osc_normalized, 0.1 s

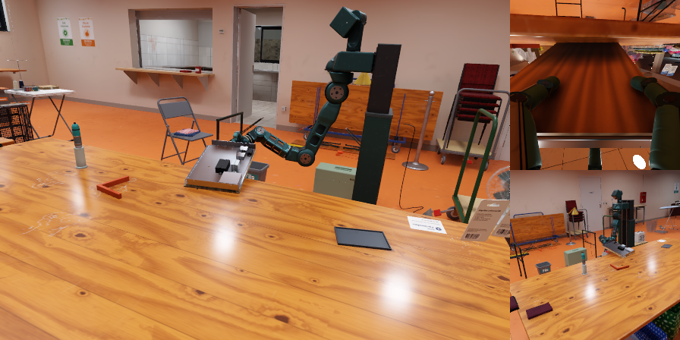R 451 305 94, -17 98 2, -85 -16 50, 120, tips 0 -68 152, 59 34 152, -59 34 152. Base. Camera -118 1546 494, 33 -88 -34, -93 -37 5

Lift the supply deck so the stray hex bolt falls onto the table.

[-0.005, 0.011, 0.031, -0.018, -0.009, 0.006, -0.41, 0.000, 0.000, 0.000, 0.000, 0.000, 0.000, 0.000, 0.000, 0.000, 0.000, 0.000, 0.000]
